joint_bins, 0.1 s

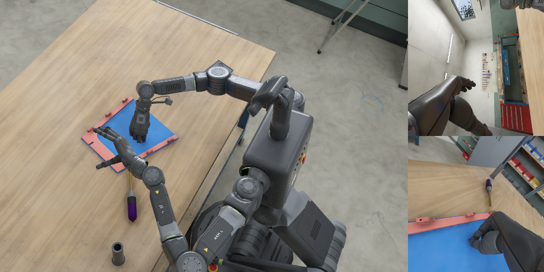R joints 86 8 -80 52 110 -75 -72, 561 36 19, -1 1 -100, -33 94 1, 0, tips 14 40 125, 17 49 125, 6 44 74, -10 40 66, -21 39 60. L joints 93 84 -71 127 20 -34 19, 558 335 327, 88 33 -33, -46 75 -48, 96, tips 15 12 123, 21 -106 124, 4 -107 125, -13 -107 121, -27 -101 104. Torso joints 188. Base. Camera 1 1030 1631, 17 -57 -80, -89 -44 12

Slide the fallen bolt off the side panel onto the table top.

128 128 128 128 128 128 128 0 128 128 128 128 128 128 128 128 128 128 128 128 128 128 128 128 128 128 128 128 128 128 255 128 128 128 128 128 128 128 128 128 128 128 128 128 128 128 128 128 128 128
